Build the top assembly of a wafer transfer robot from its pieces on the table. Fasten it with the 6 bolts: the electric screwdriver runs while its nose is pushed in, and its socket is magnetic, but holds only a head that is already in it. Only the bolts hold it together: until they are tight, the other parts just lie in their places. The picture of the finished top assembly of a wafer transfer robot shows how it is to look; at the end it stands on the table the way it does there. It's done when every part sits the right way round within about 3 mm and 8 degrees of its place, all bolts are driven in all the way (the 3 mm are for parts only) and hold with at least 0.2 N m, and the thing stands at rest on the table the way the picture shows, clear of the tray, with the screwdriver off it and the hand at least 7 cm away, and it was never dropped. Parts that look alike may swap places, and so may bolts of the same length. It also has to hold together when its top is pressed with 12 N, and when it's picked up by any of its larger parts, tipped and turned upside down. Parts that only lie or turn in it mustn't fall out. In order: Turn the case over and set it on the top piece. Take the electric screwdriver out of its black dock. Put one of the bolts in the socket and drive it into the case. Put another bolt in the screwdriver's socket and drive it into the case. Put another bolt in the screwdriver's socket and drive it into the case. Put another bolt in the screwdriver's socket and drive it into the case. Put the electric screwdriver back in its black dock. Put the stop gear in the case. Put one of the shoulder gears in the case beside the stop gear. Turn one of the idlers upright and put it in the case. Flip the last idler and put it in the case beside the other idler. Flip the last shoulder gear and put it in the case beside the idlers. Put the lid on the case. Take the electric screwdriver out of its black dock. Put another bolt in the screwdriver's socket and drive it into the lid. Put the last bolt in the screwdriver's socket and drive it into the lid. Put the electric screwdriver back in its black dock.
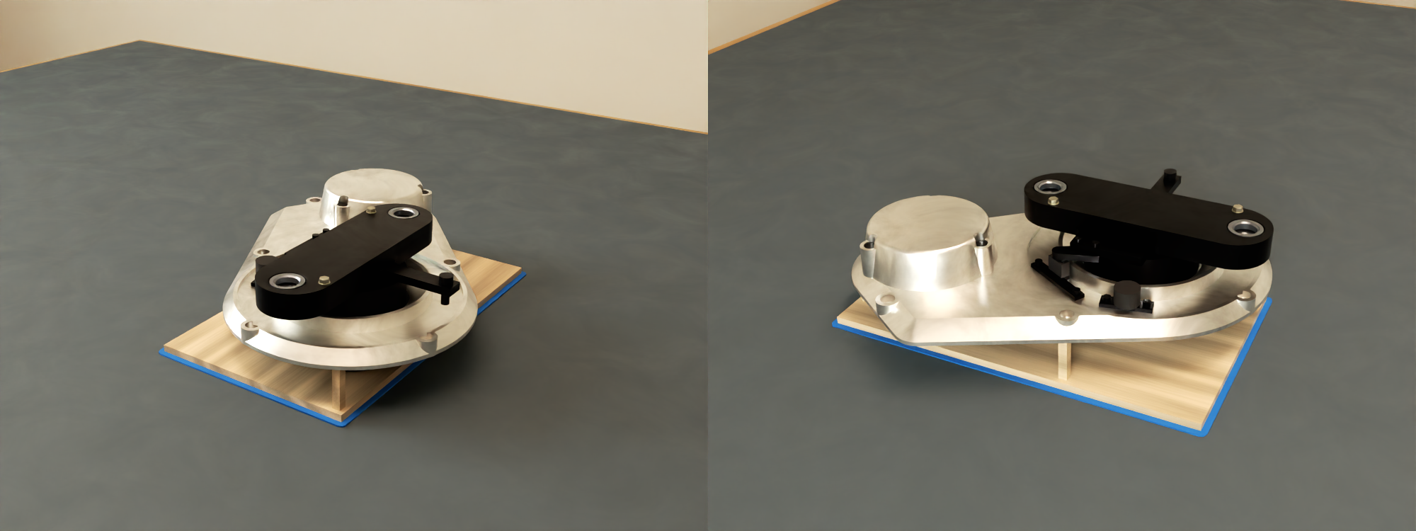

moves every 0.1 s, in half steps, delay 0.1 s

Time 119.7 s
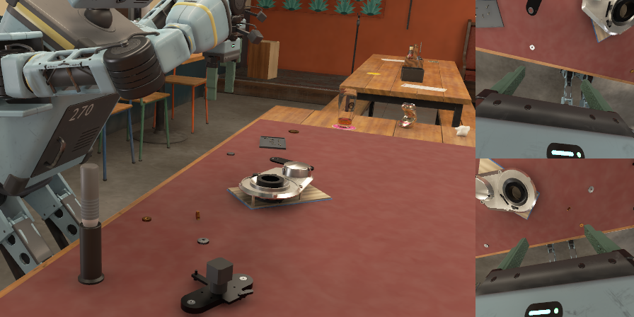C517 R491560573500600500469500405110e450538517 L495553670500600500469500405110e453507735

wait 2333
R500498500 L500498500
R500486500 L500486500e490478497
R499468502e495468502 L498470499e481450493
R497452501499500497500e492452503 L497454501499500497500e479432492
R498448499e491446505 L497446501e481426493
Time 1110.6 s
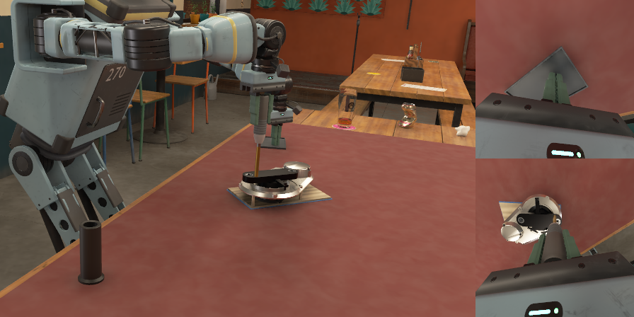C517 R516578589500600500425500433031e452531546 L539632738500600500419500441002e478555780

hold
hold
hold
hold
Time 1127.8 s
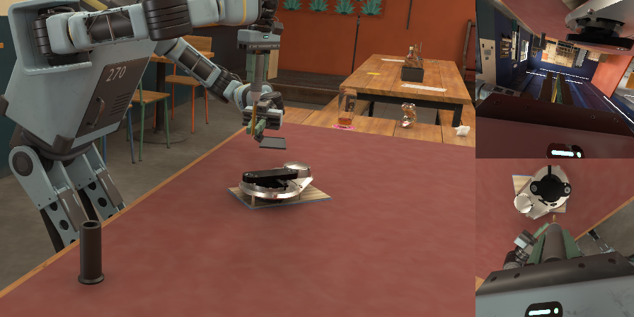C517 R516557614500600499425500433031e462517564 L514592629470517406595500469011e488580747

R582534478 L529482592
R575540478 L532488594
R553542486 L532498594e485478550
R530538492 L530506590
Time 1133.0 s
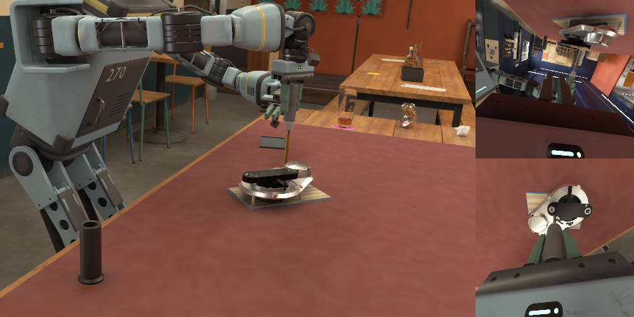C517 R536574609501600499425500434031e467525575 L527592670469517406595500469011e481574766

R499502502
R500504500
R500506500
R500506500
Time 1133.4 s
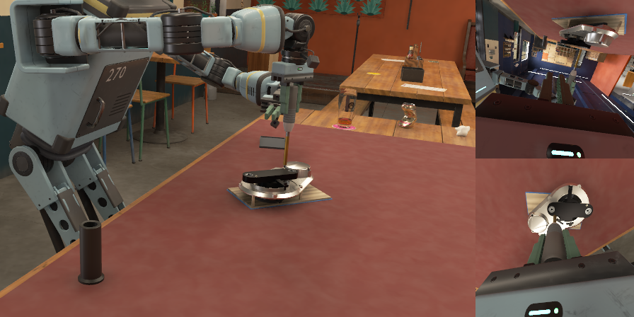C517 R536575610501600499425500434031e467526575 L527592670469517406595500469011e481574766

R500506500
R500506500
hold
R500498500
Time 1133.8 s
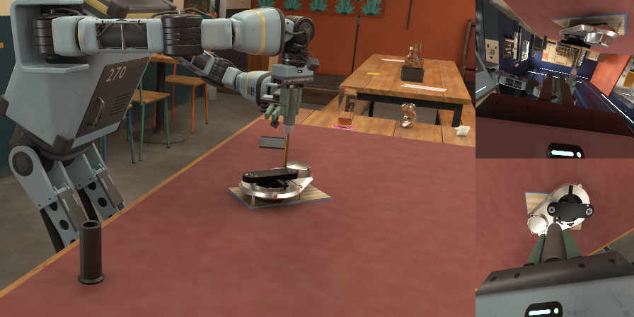C517 R536576610501600499425500434031e467526575 L527592670469517406595500469011e481574766

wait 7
R500504500
R500510500
R500514500
hold
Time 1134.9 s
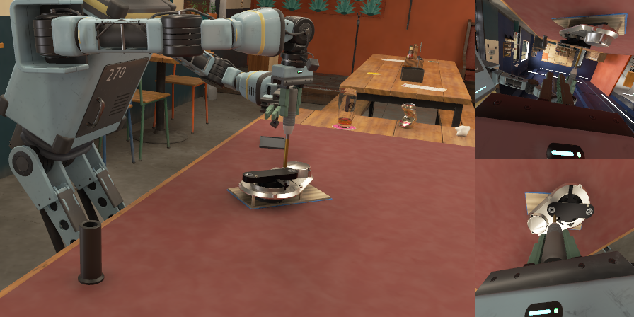C517 R536577610501600499425500434031e467526575 L527592670469517406595500469011e481574766

R501512498
hold
hold
R500510500
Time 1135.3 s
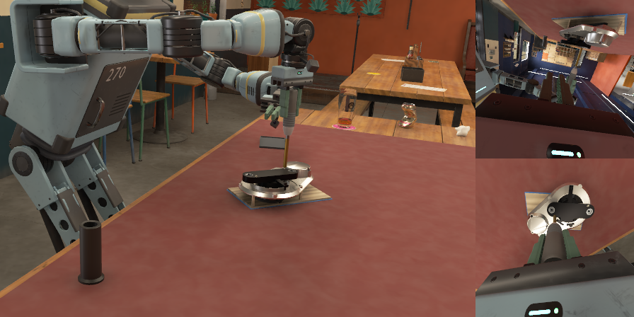C517 R536577610501600499425500433031e467527575 L527592670469517406595500469011e481574766

hold
hold
Re501538498
R501512498
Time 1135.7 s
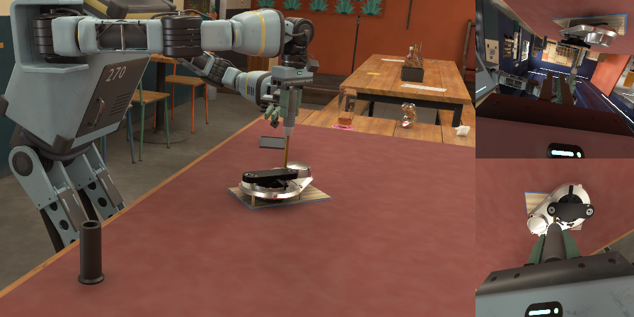C517 R536577610501600499425500433031e467527575 L527592670469517406595500469011e481574766

R501514498
hold
hold
hold
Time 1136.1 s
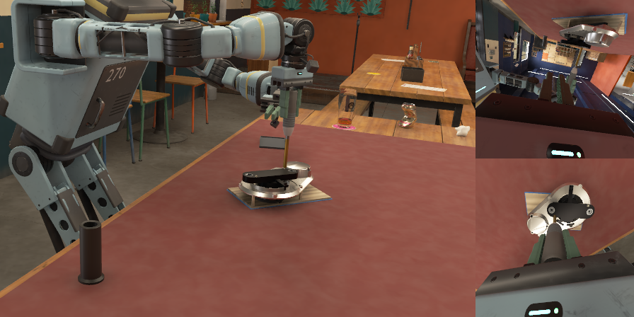C517 R536578610501600499425500433031e468531575 L527592670469517406595500469011e481574766

R500514500
hold
hold
hold
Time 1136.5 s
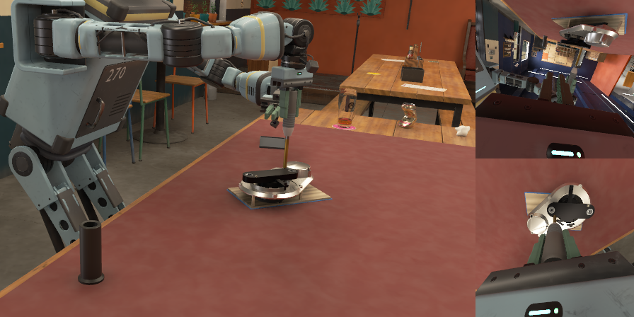C517 R536578610501600499425500433031e468531575 L527592670469517406595500469011e481574766

R501514498
hold
hold
hold
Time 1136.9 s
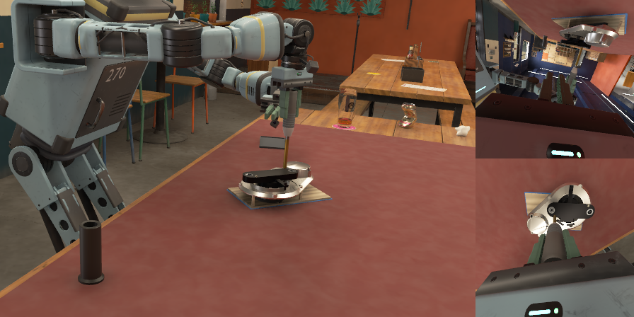C517 R536578610501600499425500433031e468531575 L527592670469517406595500469011e481574766

hold
hold
R501514498
hold
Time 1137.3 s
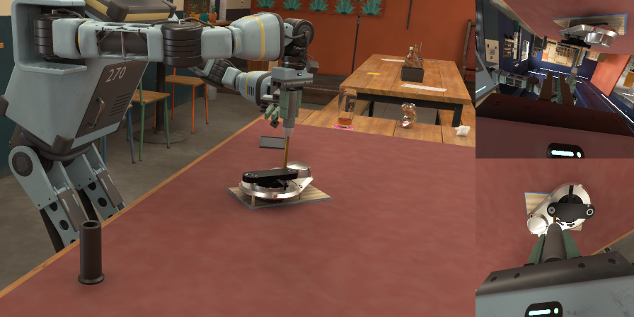C517 R536578610501600499425500433031e468531575 L527592670469517406595500469011e481574766

hold
R500514500
hold
hold
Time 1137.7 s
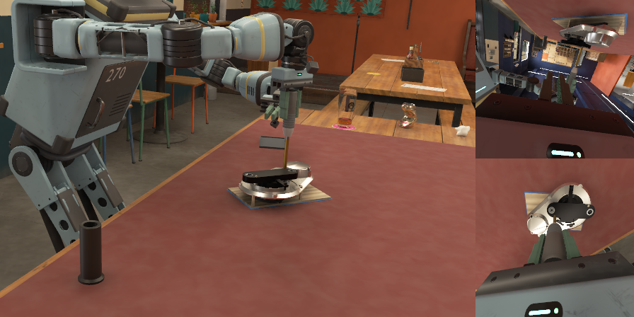C517 R536578610501600499425500433031e468532575 L527592670469517406595500469011e481574766

hold
R501514498
hold
hold
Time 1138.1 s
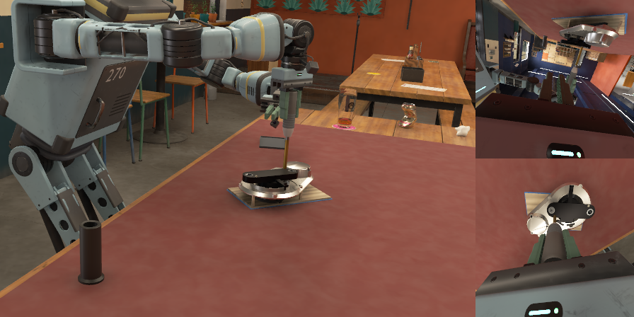C517 R536578610501600499425500433031e468532575 L527592670469517406595500469011e481574766

hold
hold
R500514500
hold
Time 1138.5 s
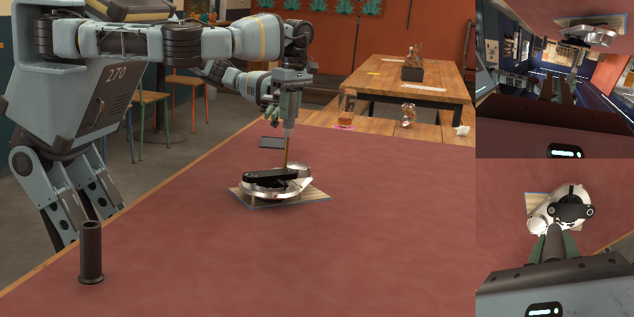C517 R536579610501600499425500433031e468532575 L527592670469517406595500469011e481574766

hold
R501514498
hold
hold
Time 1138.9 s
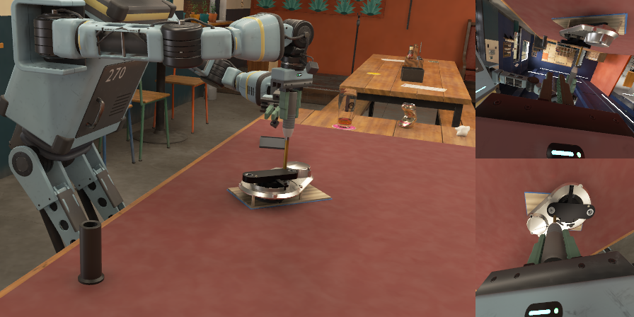C517 R536579610501600499425500433031e468532575 L527592670469517406595500469011e481574766

hold
hold
hold
hold
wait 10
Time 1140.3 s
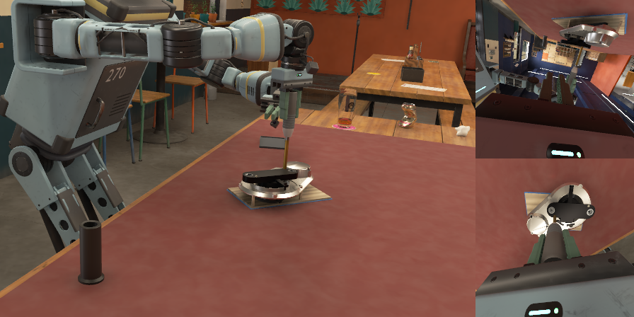C517 R536579610501600499425500433031e468532575 L527592670469517406595500469011e481574766

hold
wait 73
R501508498
R501500498
R501490498
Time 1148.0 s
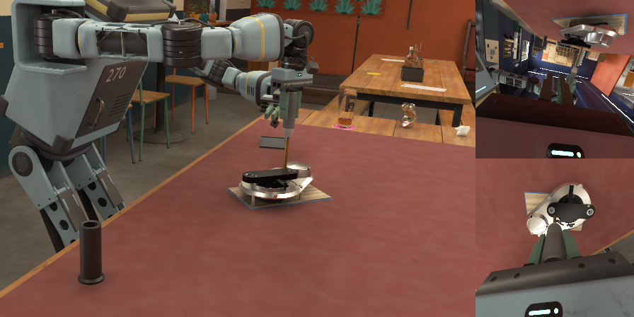C517 R536578610501600499425500433031e468532575 L527592670469517406595500469011e481574766

R501478498
R497456496
R489442490
R468456465
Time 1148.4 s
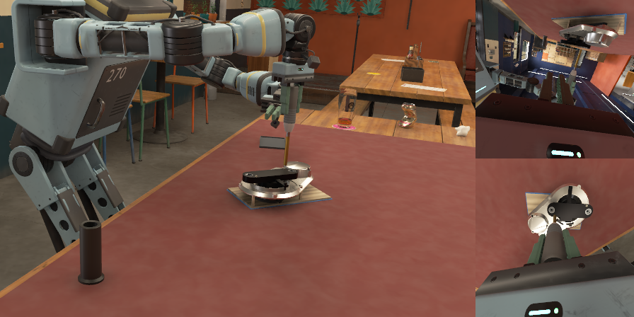C517 R536573609501600499425500434031e468529575 L527592670469517406595500469011e481574766

R451472436e466488415
R441478420
R438480421
R437482423
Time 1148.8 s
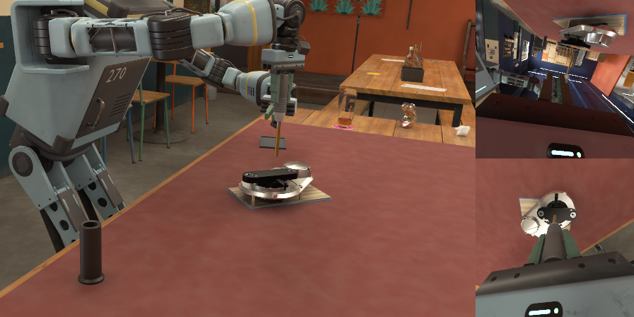C517 R527566597501600499425500433031e461526559 L527592670469517406595500469011e481574766

R439484424
R439484424e437484427
R437484423e433474432
R437484423
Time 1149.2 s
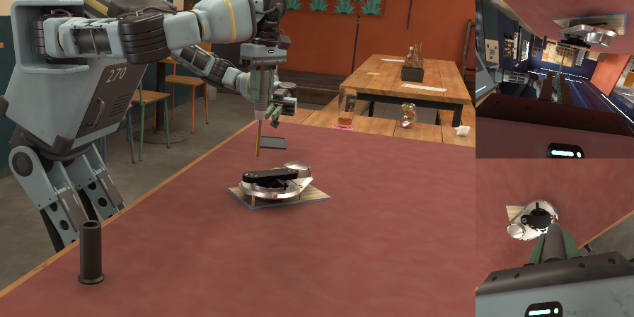C517 R513562581501600499425500433031e449525542 L527592670469517406595500469011e481574766

R440486422
R440486422e430498448
R440488422
R440490422
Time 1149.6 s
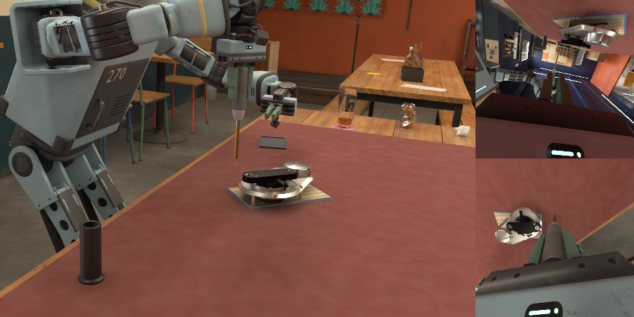C517 R500559563501600499425500433031e433524529 L527592670469517406595500469011e481574766

R442490423
R440494422e426502469
R439494424
R439496424
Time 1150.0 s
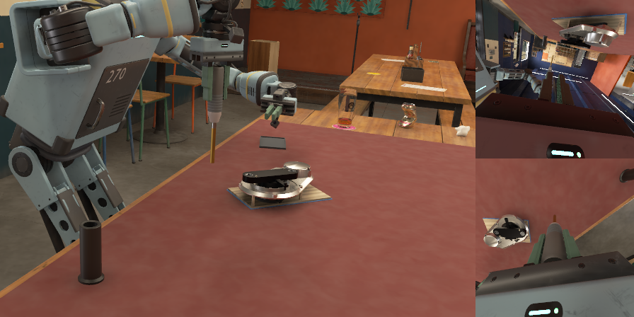C517 R487557546501600499425500433031e417525521 L527592670469517406595500469011e481574766

R439502424
R440496422
R440498422
R440500422
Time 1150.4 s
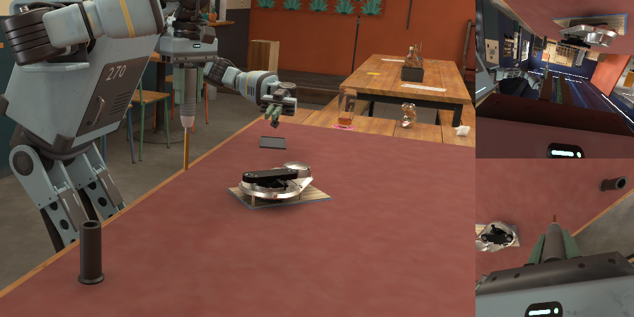C517 R472557527501600499425500433031e397527516 L527592670469517406595500469011e481573766

R440502422
R440502422
R441502425
R440502422
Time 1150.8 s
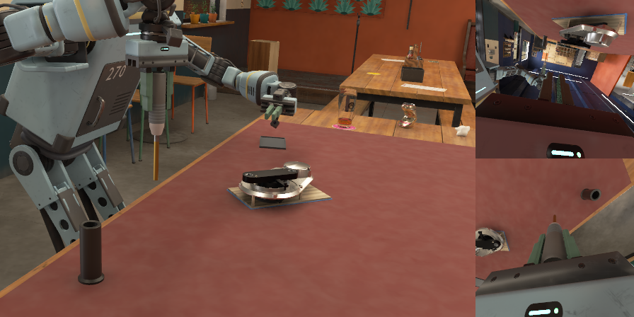C517 R458557509501600499425500433031e384529515 L527592670469517406595500469011e481573766

R439504419
R438504421
R439506424
R446508434
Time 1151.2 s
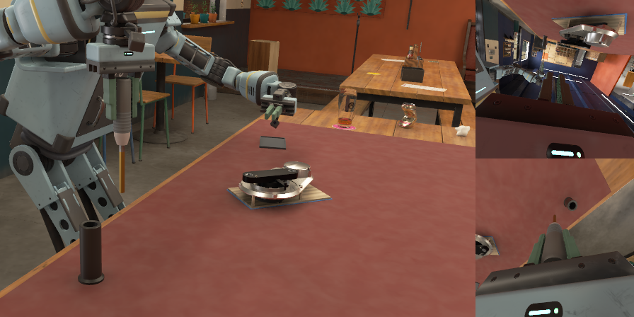C517 R445559492501600499425500433031e375530516 L527592670469517406595500469011e481573766

R455510445
R474512467
R490514488
R499510497
